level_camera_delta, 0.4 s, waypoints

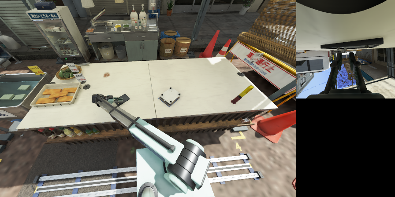R -278 817 605, 85 45 26, -29 -1 96, 21. Base. Head -5 52. Camera 852, 0 79 61, 100 0 0

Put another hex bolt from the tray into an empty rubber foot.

R499503500500500500500 B500500500 E500500
